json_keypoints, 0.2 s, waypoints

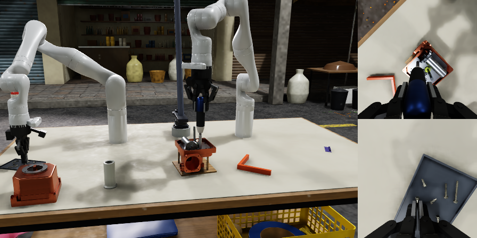R 295 -705 28, 0 0 -100, 100 3 0, 2. L 474 -5 264, 2 0 -100, -64 -77 -1, 32. Camera 1592 -265 513, -96 15 -25, 16 99 0
{"right": {"points": [294.7, -704.2, 148.0, 283.9, -704.9, 28.0, 305.8, -704.2, 28.0]}, "left": {"points": [470.9, -4.5, 384.3, 457.0, -24.6, 264.0, 490.1, 15.4, 264.7]}}

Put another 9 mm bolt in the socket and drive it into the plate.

{"right": {"points": [294.9, -702.7, 157.0, 284.9, -702.9, 37.0, 305.5, -702.2, 37.0]}, "left": {"points": [470.9, -4.4, 390.3, 466.9, -13.4, 270.3, 479.9, 2.4, 270.4]}}
